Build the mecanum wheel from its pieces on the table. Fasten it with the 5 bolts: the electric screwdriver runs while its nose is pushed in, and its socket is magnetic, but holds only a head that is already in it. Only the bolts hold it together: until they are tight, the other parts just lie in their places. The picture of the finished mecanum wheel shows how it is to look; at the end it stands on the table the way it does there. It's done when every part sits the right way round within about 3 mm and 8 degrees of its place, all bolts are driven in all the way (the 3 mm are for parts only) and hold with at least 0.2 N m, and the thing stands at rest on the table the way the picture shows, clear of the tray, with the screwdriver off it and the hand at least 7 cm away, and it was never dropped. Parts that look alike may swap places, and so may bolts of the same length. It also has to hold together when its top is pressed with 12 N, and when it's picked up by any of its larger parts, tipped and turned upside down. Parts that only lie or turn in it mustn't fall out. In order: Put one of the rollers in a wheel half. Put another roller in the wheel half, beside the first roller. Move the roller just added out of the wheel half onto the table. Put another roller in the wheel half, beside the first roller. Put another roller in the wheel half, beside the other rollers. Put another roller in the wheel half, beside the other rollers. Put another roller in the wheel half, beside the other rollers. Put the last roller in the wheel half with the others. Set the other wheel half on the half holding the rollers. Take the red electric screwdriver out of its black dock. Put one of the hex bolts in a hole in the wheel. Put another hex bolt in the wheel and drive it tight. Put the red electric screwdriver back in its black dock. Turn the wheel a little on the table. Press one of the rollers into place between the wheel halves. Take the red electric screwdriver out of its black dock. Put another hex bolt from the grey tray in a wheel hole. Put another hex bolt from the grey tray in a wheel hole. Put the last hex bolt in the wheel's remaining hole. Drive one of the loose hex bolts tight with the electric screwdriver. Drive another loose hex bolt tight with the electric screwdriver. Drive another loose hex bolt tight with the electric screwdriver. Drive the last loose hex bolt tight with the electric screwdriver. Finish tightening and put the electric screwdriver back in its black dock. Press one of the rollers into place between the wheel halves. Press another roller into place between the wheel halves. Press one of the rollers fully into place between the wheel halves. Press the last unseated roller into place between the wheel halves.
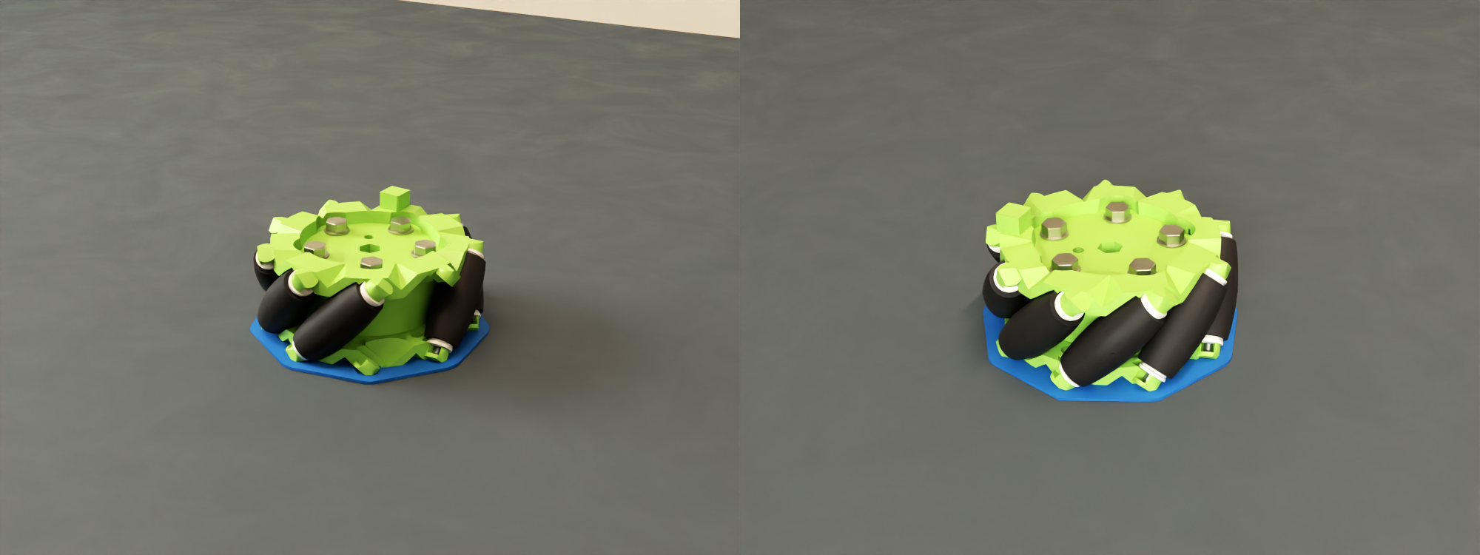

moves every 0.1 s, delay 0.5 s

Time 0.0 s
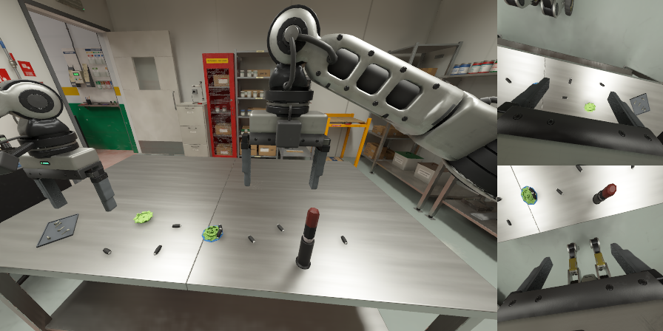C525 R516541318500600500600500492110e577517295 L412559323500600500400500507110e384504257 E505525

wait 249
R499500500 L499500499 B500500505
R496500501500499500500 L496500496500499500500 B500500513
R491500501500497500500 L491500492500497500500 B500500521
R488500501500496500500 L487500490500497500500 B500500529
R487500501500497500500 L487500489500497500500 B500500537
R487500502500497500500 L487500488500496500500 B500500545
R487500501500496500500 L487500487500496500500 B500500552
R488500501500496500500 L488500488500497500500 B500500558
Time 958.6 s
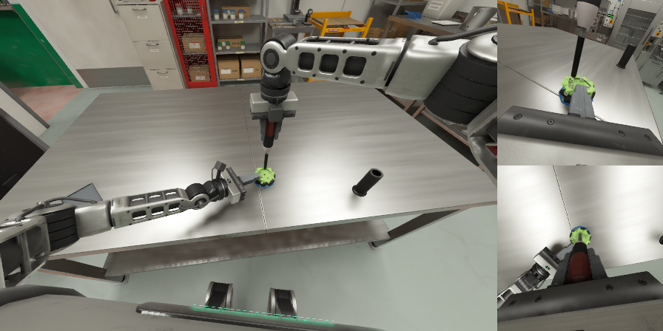C550 R516583348500600500599500512030e572521303 L510619339584521550551500414000e407578278 E505550

hold
hold
hold
hold
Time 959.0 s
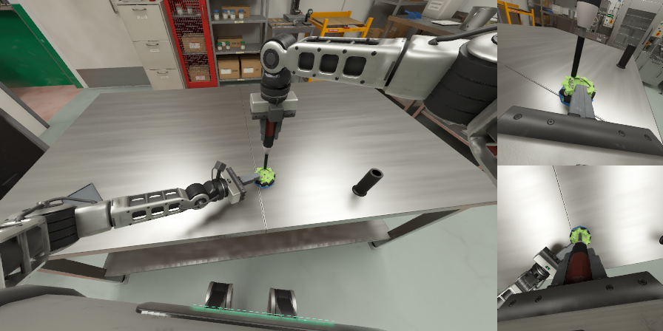C550 R516583348500600500599500512030e572521303 L510619339584521550551500414000e407578278 E505550

hold
hold
hold
hold
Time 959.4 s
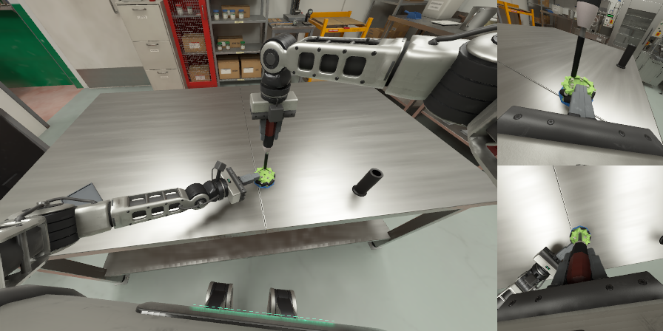C550 R516583348500600500599500512030e572521303 L510619339584521550551500414000e407578278 E505550

hold
hold
hold
hold
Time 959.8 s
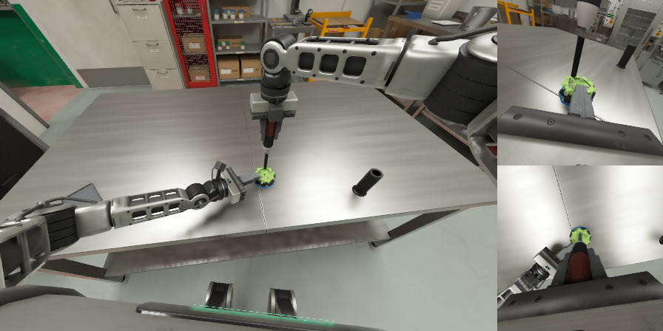C550 R516583348500600500599500512030e572521303 L510619339584521550551500414000e407578278 E505550

hold
hold
hold
hold
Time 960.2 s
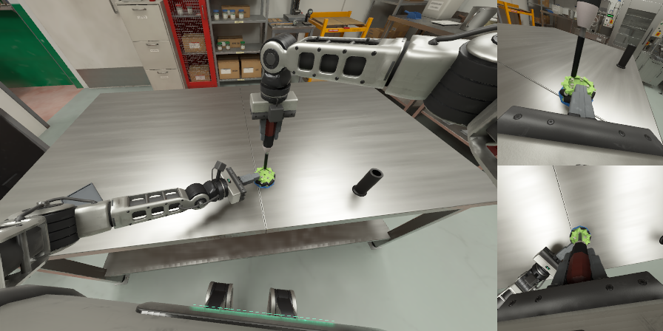C550 R516583348500600500599500512030e572521303 L510619339584521550551500414000e407578278 E505550

hold
hold
hold
hold
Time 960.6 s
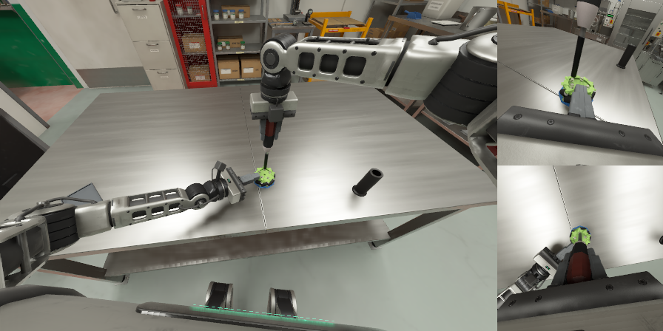C550 R516583348500600500599500512030e572521303 L510619339584521550551500414000e407578278 E505550

hold
hold
hold
hold
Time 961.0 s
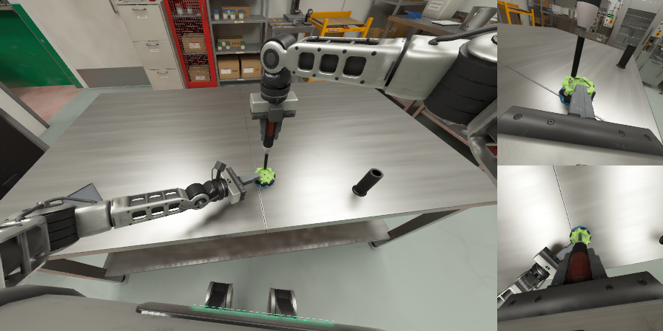C550 R516583348500600500599500512030e572521303 L510619339584521550551500414000e407578278 E505550

hold
hold
hold
hold
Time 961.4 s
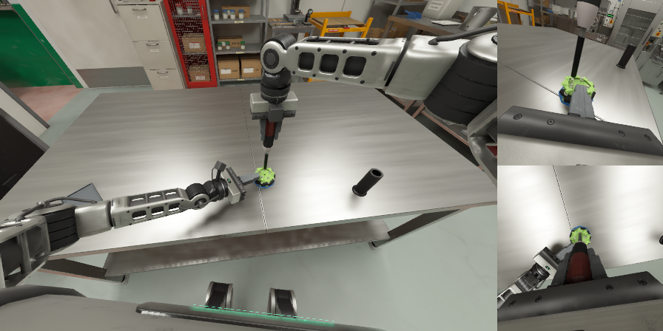C550 R516583348500600500599500512030e572521303 L510619339584521550551500414000e407578278 E505550

hold
hold
hold
hold
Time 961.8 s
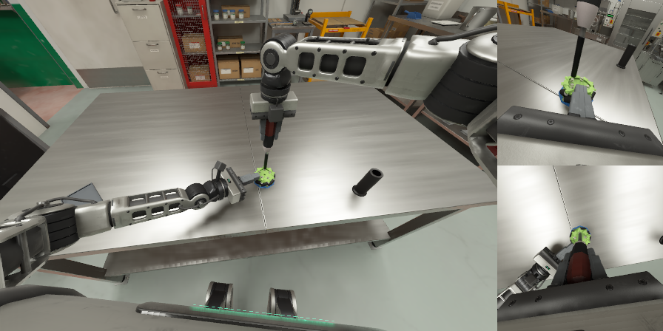C550 R516583348500600500599500512030e572521303 L510619339584521550551500414000e407578278 E505550

hold
hold
hold
hold
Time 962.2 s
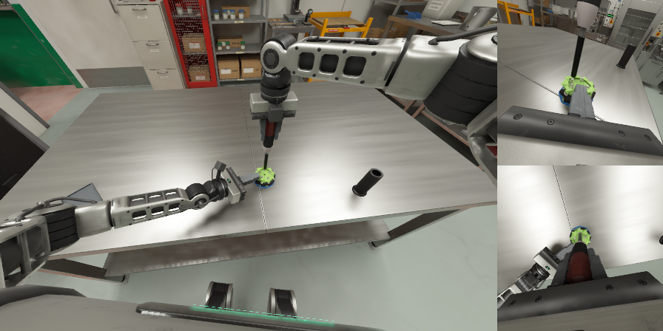C550 R516583348500600500599500512030e572521303 L510619339584521550551500414000e407578278 E505550

hold
hold
hold
R499500499
